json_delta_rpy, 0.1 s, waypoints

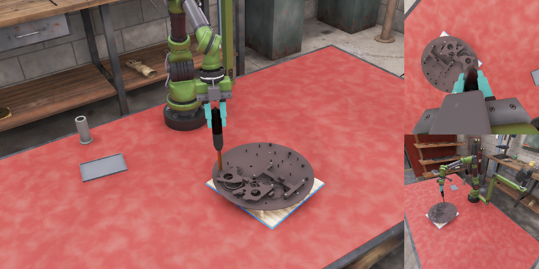R 394 -93 245, 20 -6 -98, -45 -89 -3, 28. Camera 1238 -579 917, -72 37 -59, 50 87 -6

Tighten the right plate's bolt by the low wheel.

{"arm": {"position": {"x": -2.1, "y": 4.5, "z": -0.2}, "rotation": {"roll": -0.8, "pitch": -0.4, "yaw": 0.1}, "grip": 0.00}}
